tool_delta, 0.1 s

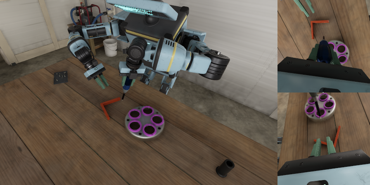R -176 571 691, 56 74 -38, -56 -1 -83, 20. L -38 474 598, -22 96 15, 95 17 26, 33. Base. Camera 713, 3 67 75, 100 -4 0

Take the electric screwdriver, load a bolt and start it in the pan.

R467500460500476500500 L488510513486486504467 B500500500
